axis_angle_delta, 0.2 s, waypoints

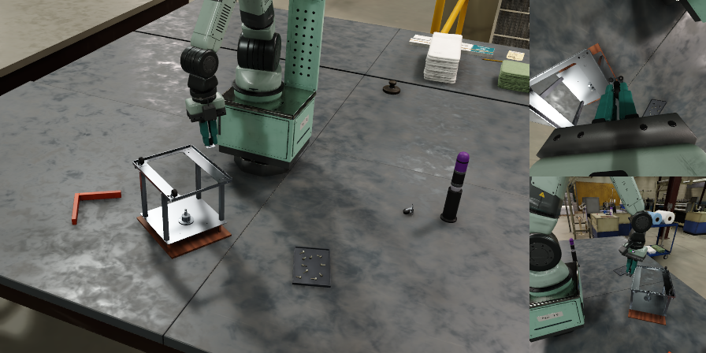R 334 -26 237, -5 10 -99, -69 72 11, 11. Camera 1627 648 1026, -79 -31 -53, -39 92 4

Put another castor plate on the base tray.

position: -0.1 -4.1 -0.5; rotation: -0.33 -0.25 0.91 10.7; gripper: 0.0
